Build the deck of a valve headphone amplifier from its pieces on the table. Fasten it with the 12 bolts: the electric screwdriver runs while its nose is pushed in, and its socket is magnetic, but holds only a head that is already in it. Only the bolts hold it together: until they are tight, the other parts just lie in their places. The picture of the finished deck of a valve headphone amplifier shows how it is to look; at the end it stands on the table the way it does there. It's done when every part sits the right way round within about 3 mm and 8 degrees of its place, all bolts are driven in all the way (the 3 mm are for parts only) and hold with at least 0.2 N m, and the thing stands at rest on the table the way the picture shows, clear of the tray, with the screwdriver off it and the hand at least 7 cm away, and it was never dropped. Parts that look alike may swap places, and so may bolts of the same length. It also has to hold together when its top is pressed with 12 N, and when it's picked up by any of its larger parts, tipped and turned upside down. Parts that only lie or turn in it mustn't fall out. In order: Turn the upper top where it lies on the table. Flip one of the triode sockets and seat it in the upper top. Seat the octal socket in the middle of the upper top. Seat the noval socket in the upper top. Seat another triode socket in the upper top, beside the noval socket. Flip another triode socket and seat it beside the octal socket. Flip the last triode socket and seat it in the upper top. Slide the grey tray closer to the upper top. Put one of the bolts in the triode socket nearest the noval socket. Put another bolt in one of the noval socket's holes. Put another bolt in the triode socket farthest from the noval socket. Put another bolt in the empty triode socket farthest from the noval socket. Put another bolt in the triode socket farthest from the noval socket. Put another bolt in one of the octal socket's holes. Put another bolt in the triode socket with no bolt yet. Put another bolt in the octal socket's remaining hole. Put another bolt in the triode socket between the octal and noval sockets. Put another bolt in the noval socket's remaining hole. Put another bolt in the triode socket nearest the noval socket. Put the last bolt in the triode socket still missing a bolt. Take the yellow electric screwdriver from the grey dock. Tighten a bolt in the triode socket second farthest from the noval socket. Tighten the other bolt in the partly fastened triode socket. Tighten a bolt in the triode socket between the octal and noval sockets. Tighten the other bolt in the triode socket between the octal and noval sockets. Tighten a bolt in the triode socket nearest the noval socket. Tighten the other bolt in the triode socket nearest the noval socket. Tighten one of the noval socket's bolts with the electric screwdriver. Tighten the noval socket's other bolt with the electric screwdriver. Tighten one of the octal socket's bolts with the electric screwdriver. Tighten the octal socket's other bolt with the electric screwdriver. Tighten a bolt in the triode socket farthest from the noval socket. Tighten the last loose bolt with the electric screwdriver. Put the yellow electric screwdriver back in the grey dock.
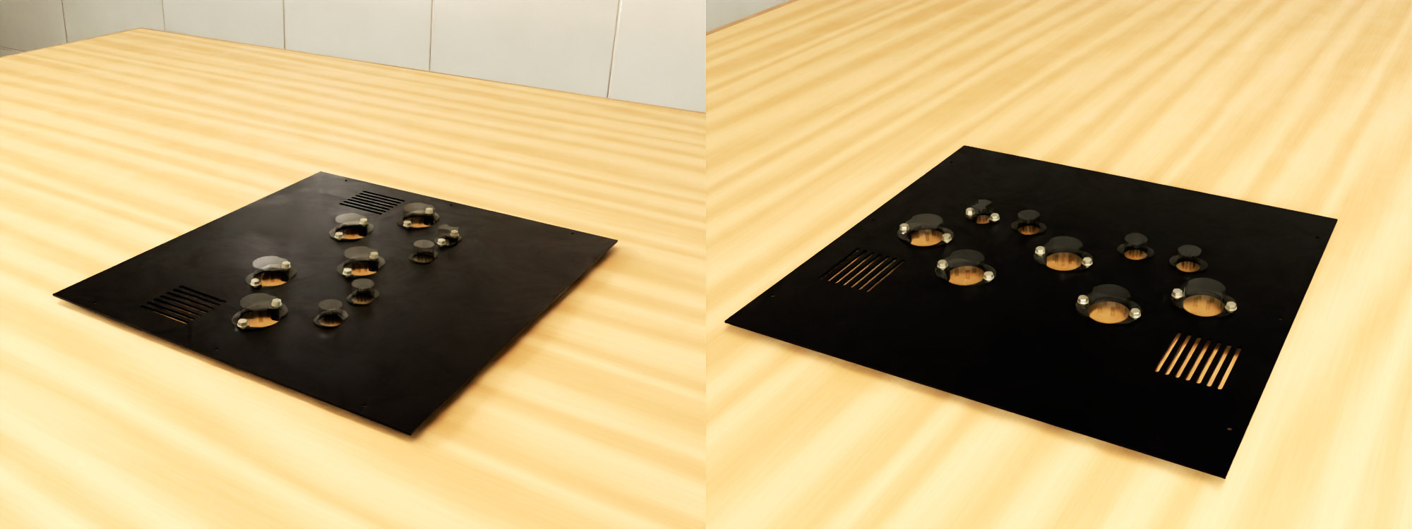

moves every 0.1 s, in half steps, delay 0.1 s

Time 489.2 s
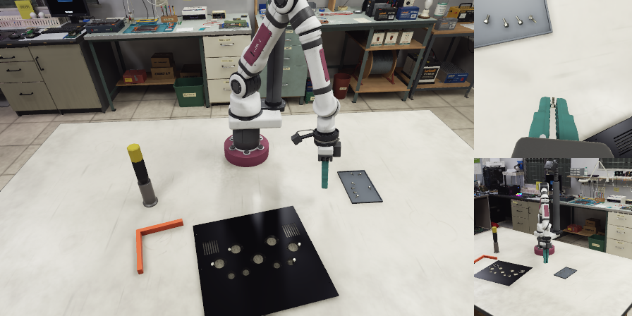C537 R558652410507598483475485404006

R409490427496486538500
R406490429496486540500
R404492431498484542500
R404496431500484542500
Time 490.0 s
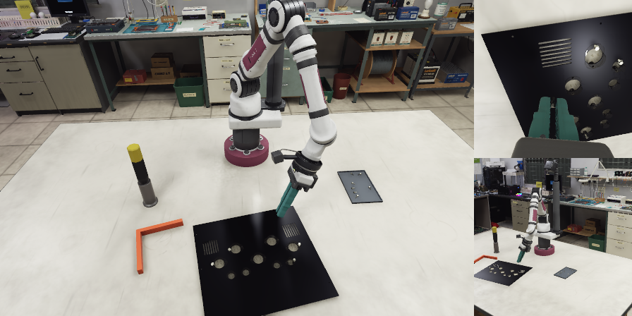C537 R520650382459590482506483402006

R406512433506488543500
R408516431506490545500
R410516429506490543500
R414520432506492541500
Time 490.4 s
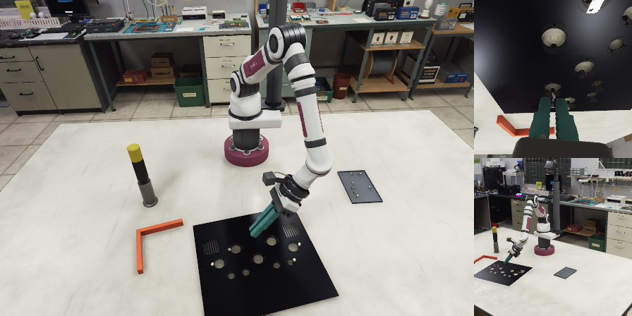C537 R501652368436575483517492402006

R421524440505494537500
R446530459501494528500
R468532477500496518500
R487522491
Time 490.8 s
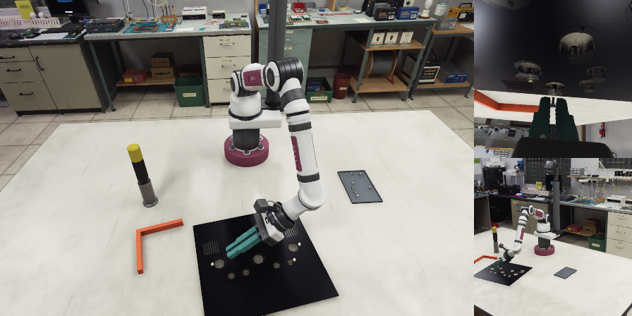C537 R487657357422560483521500402006

R496510498
hold
hold
hold
hold
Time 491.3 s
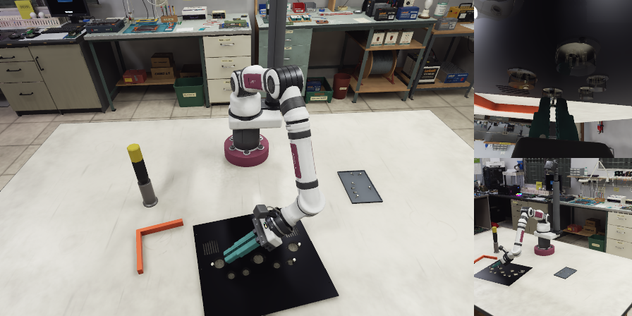C537 R486659357421558483522500402006

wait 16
R498504500
R498510500
R498512502
R500510502
R500506500
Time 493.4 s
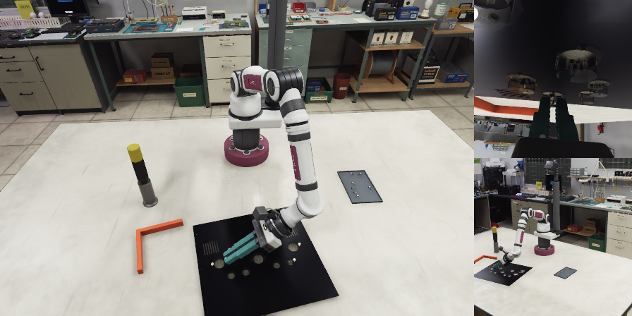C537 R486661357421558483521500402006

R502504498
hold
R500502500
R498502502
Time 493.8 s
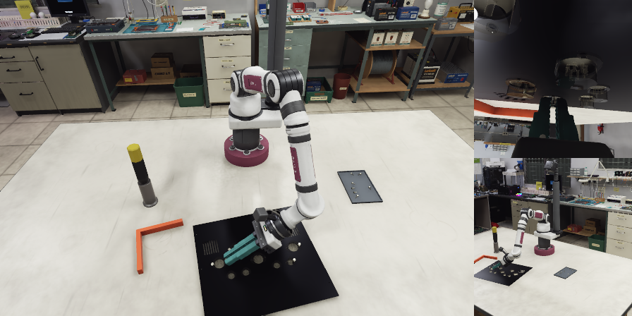C537 R486662357421558483521500402006

R498502504
hold
hold
hold
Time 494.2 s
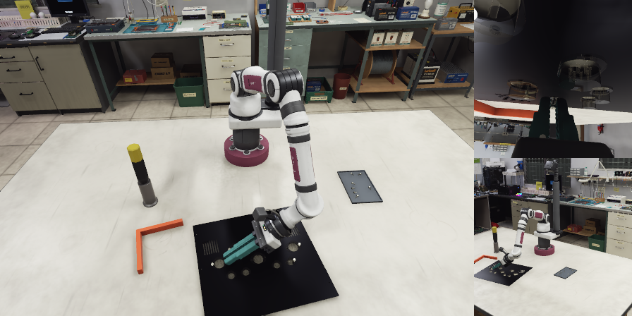C537 R486662357421558482522500402006

R500502498
hold
R500502500
hold
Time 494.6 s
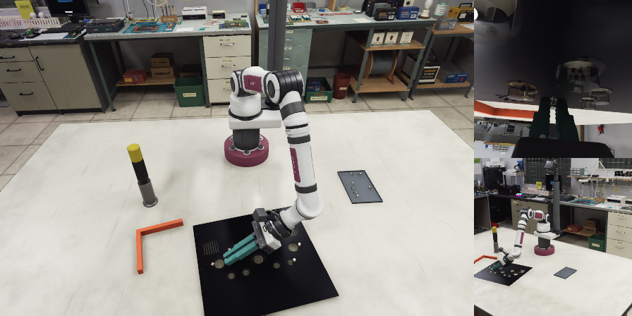C537 R486662357421558483521500402006

hold
hold
R500500500500500500514
R500500500500500500505
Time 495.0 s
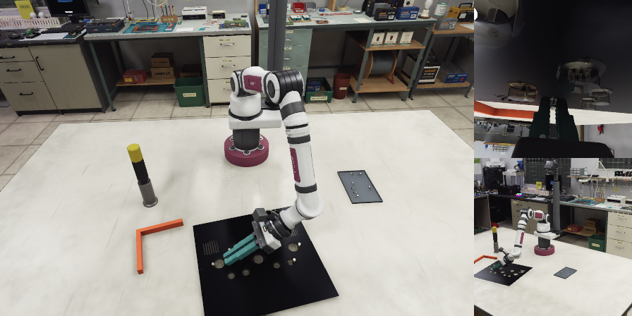C537 R486662357421558483521500402006

hold
hold
hold
hold
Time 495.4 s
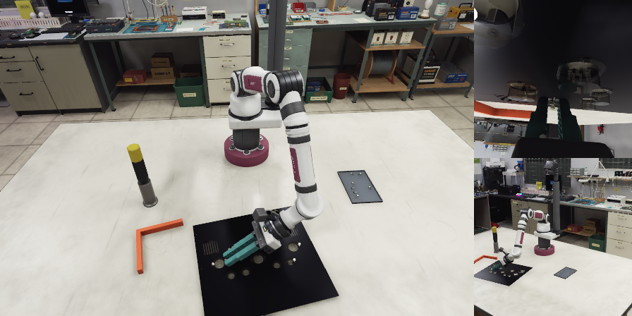C537 R486662357421558483521500402011

hold
hold
hold
hold
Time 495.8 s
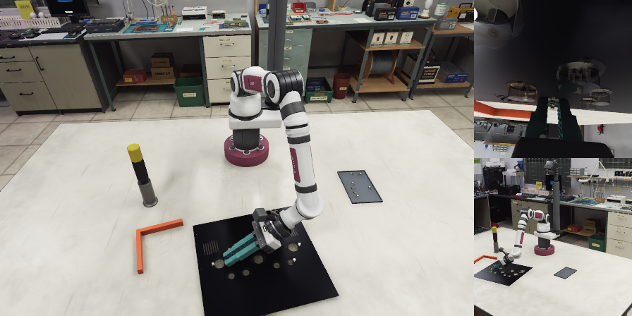C537 R486662357421558483521500402011

hold
hold
hold
hold
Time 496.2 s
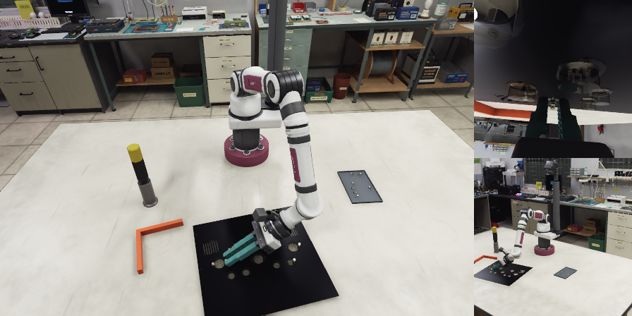C537 R486662357421558483521500402011

hold
hold
hold
hold
